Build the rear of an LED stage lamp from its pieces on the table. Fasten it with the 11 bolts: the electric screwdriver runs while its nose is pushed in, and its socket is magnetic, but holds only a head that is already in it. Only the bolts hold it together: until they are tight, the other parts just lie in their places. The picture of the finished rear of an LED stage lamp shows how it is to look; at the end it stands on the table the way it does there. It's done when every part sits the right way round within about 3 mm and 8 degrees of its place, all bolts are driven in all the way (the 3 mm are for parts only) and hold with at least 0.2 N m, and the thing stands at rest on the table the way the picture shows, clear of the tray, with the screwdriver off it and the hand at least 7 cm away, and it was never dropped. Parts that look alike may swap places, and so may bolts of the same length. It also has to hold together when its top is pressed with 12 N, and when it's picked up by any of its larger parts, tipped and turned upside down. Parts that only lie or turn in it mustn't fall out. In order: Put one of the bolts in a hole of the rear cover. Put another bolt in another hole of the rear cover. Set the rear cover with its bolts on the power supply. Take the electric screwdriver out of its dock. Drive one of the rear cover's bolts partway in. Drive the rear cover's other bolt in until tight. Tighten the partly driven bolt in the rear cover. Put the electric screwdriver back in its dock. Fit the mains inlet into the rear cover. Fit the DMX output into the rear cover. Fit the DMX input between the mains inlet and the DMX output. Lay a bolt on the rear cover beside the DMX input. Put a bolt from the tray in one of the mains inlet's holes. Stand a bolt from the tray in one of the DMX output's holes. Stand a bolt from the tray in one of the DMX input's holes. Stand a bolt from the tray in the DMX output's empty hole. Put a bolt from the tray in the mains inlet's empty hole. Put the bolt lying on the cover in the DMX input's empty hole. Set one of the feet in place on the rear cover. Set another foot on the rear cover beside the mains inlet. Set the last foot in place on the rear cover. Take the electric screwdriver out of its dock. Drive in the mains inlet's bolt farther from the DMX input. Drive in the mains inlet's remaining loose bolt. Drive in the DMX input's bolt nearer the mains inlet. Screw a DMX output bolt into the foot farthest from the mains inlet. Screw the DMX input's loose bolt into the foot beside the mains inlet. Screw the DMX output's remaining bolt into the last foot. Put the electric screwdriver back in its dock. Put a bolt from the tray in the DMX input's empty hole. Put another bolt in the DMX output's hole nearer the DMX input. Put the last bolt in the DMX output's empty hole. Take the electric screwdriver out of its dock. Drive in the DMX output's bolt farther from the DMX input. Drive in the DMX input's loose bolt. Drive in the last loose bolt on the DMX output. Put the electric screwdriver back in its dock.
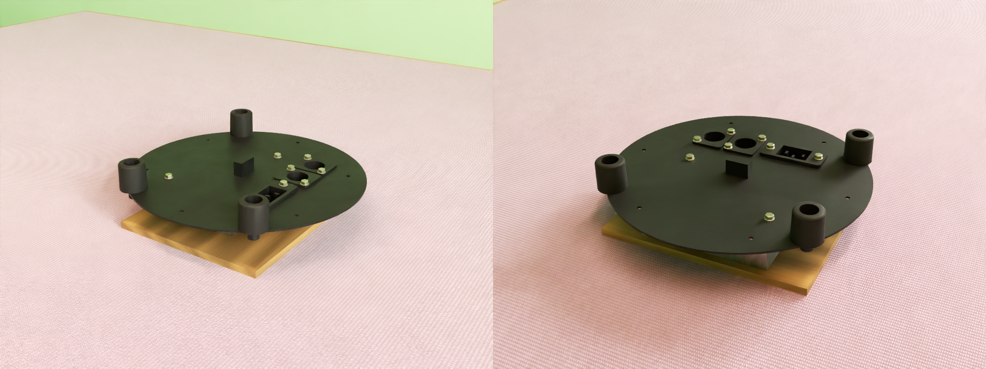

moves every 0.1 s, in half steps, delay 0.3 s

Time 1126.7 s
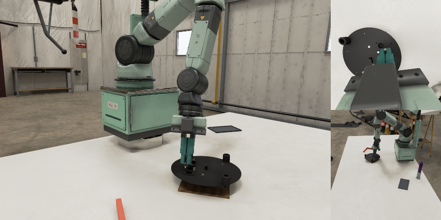C511 R518566407492596472403500525006e534432445

R502506500
R500508500
R500508500
R500506500
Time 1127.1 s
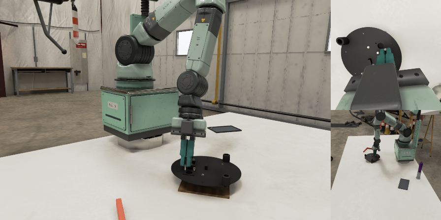C511 R518567407492596473403499526006e535433444

R500506500
R500508500
R500500500
hold
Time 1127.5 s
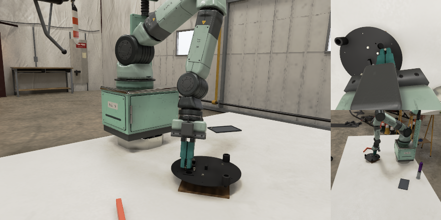C511 R519569407492596472403500525006e535434444

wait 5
R500500500500500500514
R500500500500500500504
hold
hold
hold
hold
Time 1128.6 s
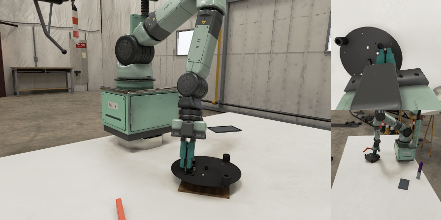C511 R518569407492596473403500525020e535434444

hold
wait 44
R500494500
R502486502500498500511
R510480506500494502500
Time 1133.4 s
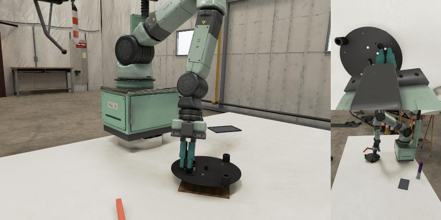C511 R518569407492596472403500525010e535434444

R520476509502490504500
R535476516504482508500
R547480522506476510500
R557484530506472510500
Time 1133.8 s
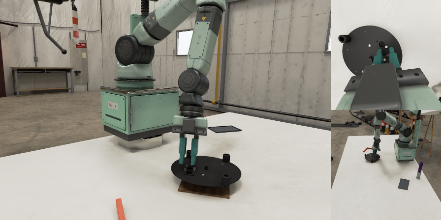C511 R521565409492596473402498521021e534430447

R564488537507468512500
R566492541509466514500
R562494541509466514500
R558496542507466512500
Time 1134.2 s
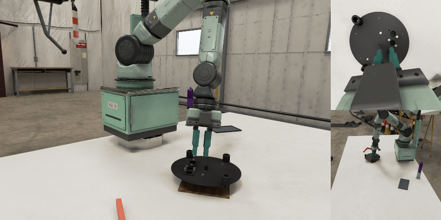C511 R534561416489596476401488497021e537427456

R556496544507466512500
R554498546507468512500
R552496548507468512500
R548498552507468514500
